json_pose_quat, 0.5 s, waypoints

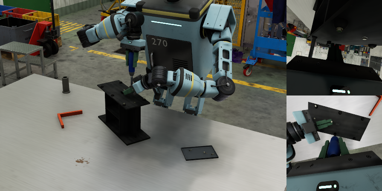R 395 -45 332, 14 -1 -99, -5 -100 0, 29. L 458 -33 213, 0 -83 -56, 100 0 0, 2. Base. Camera 1841 858 966, -78 -45 -42, -50 86 1
{"right": {"position": [0.395, -0.045, 0.332], "rotation": [0.001, 0.997, -0.024, 0.068], "gripper": 0.029}, "left": {"position": [0.458, -0.033, 0.213], "rotation": [0.331, 0.624, 0.624, -0.334], "gripper": 0.002}, "base": [0.000, 0.000, 0.000]}

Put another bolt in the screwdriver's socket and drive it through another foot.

{"right": {"position": [0.396, -0.045, 0.327], "rotation": [0.001, 0.997, -0.024, 0.067], "gripper": 0.000}, "left": {"position": [0.457, -0.033, 0.199], "gripper": 0.003}}
